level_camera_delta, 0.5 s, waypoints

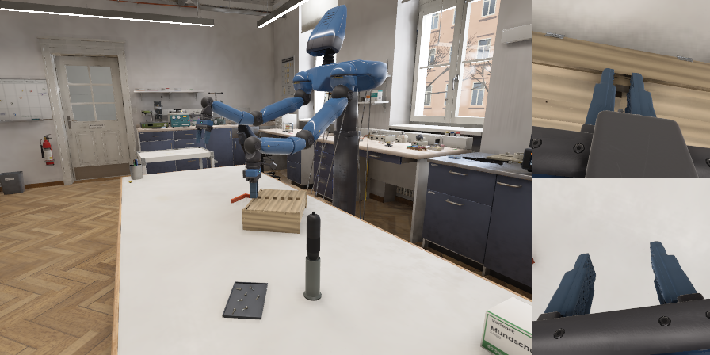R -375 203 1804, -17 97 -19, -81 -2 59, 58. L -61 395 1347, 1 100 0, 22 0 98, 17. Base. Camera 501, 0 23 97, 100 2 0

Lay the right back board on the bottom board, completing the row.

R500500500 L500504500500500501515 B500500500
